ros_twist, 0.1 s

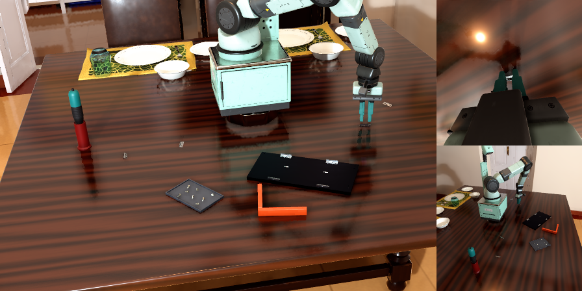R 182 366 28, 0 0 -100, 35 94 0, 16. Camera 1885 -324 947, -87 9 -49, 14 99 -6

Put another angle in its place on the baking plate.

twist: {linear: {x: 0.003, y: -0.002, z: -0.020}, angular: {x: 0.00, y: 0.00, z: 0.00}}
gripper: {position: 0.016}
